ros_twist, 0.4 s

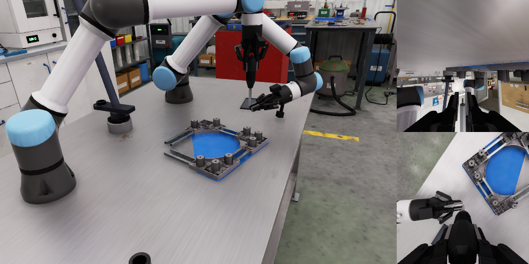R 493 229 1011, 0 1 -100, -79 -61 -1, 34. L 515 246 836, -74 -62 -27, 64 -76 0, 15. Camera 791 -895 1283, -39 81 -43, 91 41 -4

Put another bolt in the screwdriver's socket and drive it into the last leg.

right_twist: {linear: {x: -0.057, y: -0.113, z: 0.031}, angular: {x: 0.00, y: 0.00, z: -0.24}}
right_gripper: {position: 0.025}
left_twist: {linear: {x: 0.039, y: 0.101, z: 0.021}, angular: {x: 0.09, y: -0.38, z: -0.05}}
left_gripper: {position: 0.018}
